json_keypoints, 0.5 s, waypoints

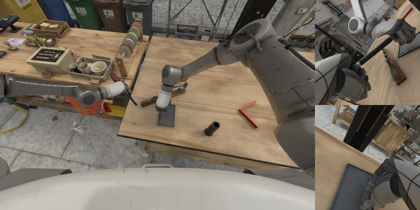R 481 -38 23, 0 0 -100, -92 39 0, 0, tips 19 46 123, 19 57 124, 7 48 67, -11 47 60. L 565 169 90, 42 -23 -88, -40 82 -41, 0, tips 23 -68 112, 22 -45 68, 6 -43 69, -11 -41 63. Base. Head 0 58. Camera 126 2 678, 53 0 -85, 0 -100 0
{"right": {"points": [481.1, -38.1, 142.5, 489.9, -42.2, 22.5, 471.5, -34.5, 22.5], "thumb": [18.8, 45.6, 122.8], "index": [19.5, 57.0, 123.6], "middle": [7.3, 48.4, 67.5], "ring": [-10.7, 46.8, 60.3]}, "left": {"points": [513.9, 197.2, 194.8, 560.7, 177.3, 85.7, 568.7, 161.0, 93.9], "thumb": [23.5, -68.5, 112.4], "index": [22.2, -45.2, 68.3], "middle": [6.2, -43.4, 69.0], "ring": [-10.8, -40.7, 63.3]}, "base": [0.0, 0.0, 0.000], "head": [0.000, 1.013]}

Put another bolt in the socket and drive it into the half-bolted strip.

{"right": {"points": [454.9, -50.6, 190.4, 462.7, -57.1, 70.4, 447.0, -43.9, 70.4], "thumb": [19.6, 52.1, 120.0], "index": [20.5, 50.8, 120.8], "middle": [7.2, 48.4, 67.9], "ring": [-10.6, 46.1, 60.6]}, "left": {"points": [523.1, 138.8, 182.5, 570.1, 119.6, 73.3, 578.2, 103.2, 81.5], "thumb": [24.4, -70.9, 110.8], "index": [22.2, -45.3, 67.3], "middle": [6.0, -50.5, 64.5], "ring": [-10.9, -42.7, 60.3]}, "base": [0.0, 0.1, 0.000]}
